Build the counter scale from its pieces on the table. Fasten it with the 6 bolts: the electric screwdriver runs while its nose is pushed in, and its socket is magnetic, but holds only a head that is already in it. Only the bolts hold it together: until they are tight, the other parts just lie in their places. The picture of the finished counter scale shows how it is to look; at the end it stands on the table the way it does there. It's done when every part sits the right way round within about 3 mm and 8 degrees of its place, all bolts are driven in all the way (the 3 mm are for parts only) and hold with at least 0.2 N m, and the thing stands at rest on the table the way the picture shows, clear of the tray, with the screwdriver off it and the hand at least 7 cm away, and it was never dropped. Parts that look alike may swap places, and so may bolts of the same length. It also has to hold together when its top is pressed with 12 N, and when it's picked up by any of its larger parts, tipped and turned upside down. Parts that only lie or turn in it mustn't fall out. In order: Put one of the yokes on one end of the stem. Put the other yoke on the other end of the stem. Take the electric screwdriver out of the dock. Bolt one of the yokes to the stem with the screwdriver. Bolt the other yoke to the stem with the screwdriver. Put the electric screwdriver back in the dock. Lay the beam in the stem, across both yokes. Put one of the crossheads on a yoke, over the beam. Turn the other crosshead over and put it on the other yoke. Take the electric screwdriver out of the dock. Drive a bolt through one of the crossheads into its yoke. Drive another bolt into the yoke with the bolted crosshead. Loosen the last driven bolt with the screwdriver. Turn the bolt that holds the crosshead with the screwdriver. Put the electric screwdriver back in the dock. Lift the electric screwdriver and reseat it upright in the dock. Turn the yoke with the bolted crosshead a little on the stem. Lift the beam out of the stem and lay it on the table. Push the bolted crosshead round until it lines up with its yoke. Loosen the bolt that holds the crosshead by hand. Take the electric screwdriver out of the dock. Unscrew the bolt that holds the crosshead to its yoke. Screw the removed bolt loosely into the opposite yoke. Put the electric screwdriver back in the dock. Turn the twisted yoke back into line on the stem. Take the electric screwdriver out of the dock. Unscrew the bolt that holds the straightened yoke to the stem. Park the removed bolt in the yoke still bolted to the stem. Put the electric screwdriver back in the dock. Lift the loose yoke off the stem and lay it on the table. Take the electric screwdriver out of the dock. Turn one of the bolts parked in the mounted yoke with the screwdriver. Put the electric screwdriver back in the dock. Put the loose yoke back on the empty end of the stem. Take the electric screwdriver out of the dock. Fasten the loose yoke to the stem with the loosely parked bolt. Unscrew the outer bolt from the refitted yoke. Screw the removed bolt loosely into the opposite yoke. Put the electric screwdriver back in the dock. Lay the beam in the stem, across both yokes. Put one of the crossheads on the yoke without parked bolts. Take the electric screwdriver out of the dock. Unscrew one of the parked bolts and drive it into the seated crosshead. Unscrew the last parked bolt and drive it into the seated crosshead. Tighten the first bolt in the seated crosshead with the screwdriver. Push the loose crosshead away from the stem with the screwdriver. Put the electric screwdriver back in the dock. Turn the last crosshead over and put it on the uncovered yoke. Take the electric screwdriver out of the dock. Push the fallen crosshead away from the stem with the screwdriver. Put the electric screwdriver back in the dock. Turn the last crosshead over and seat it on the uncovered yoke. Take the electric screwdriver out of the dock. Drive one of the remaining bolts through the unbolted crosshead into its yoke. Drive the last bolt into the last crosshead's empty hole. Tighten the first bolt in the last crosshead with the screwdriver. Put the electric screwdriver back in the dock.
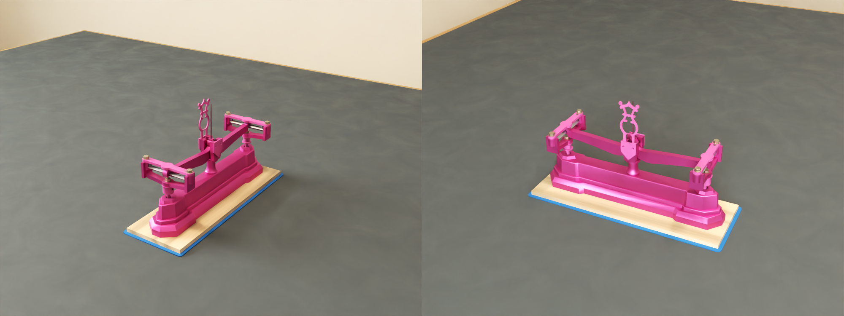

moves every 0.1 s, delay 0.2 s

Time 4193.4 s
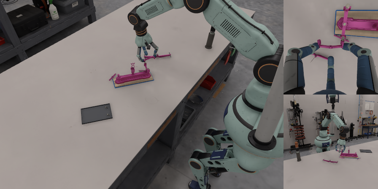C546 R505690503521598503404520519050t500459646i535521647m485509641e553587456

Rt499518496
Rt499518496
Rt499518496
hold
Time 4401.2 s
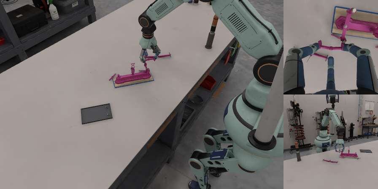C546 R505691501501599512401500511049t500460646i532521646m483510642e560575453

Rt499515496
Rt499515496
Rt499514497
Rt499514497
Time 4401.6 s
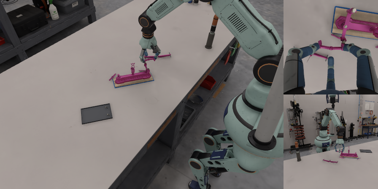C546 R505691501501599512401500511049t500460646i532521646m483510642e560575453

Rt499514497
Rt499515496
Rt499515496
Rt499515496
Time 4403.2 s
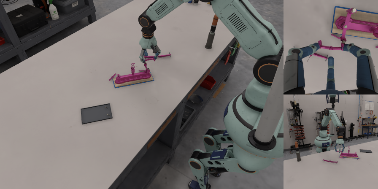C546 R505691501501599512401500511049t500460647i532521646m483510642e560575453

Rt499515496
Rt499514497
Rt499514497
Rt499514496
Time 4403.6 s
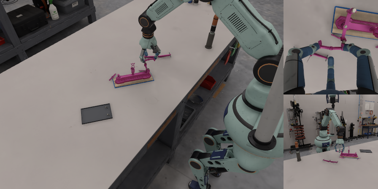C546 R505691501501599512401500510049t500460646i532521646m483510642e560575453

Rt499515496
Rt499515496
Rt499514497
Rt499514497
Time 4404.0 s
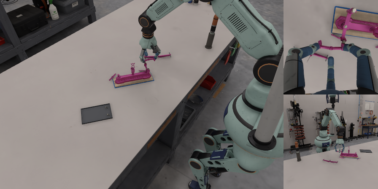C546 R505691501501599512401500510049t500460646i532521646m483510642e560575453

Rt499514497
Rt499515496
Rt499515496
Rt499515496
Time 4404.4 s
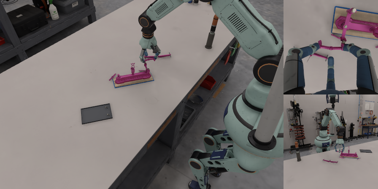C546 R505691501501599512401500510049t500460646i532521646m483510642e560575453

Rt499514497
Rt499514497
Rt499514497
Rt499515496
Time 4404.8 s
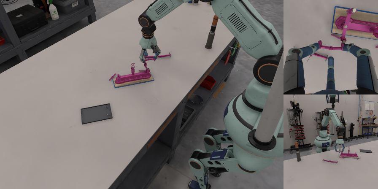C546 R505691501501599512401500510049t500460646i532521646m483510642e560575453

Rt499515496
Rt499515496
Rt499514497
Rt499514497
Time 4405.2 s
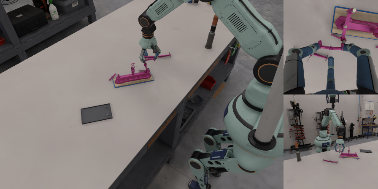C546 R505691501501599512401500510049t500460646i532521646m483510642e560575453

Rt499514497
Rt499515496
Rt499515496
Rt499515496
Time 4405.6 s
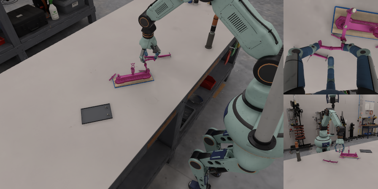C546 R505691501501599512401500510049t500460646i532521646m483510642e560575453

Rt499514497
Rt499514497
Rt499514497
Rt499515496
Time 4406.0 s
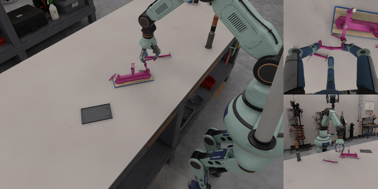C546 R505691501501599512401500511049t500460646i532521646m483510642e560575453

Rt499515496
Rt499515496
Rt499514497
Rt499514497
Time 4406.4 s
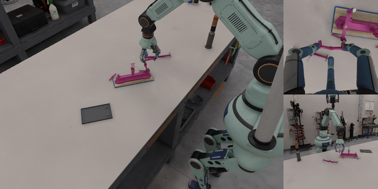C546 R505691501501599512401500510049t500460646i532521646m483510642e560575453

Rt499514497
Rt499515496
Rt499515496
Rt499515496
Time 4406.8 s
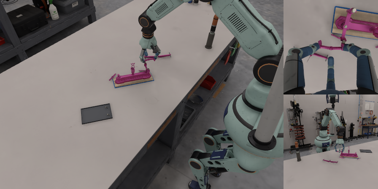C546 R505691501501599512401500510049t500460646i532521646m483510642e560575453

Rt499514497
Rt499514497
Rt499514497
Rt499515496
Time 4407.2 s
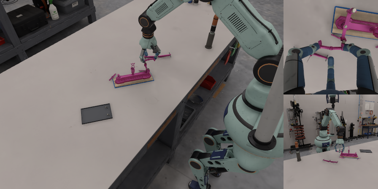C546 R505691501501599512401500510049t500460646i532521646m483510642e560575453

Rt499515496
Rt499515496
Rt499514497
Rt499514497
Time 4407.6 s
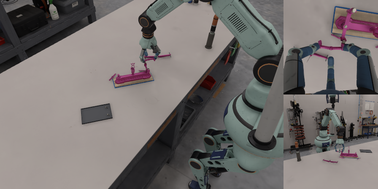C546 R505691501501599512401500511049t500460646i532521646m483510642e560575453

Rt499514497
Rt499515496
Rt499515496
Rt499515496
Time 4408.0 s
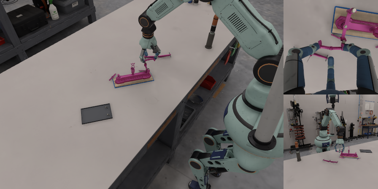C546 R505691501501599512401500510049t500460646i532521646m483510642e560575453

Rt499514497
Rt499514497
Rt499514497
Rt499515496
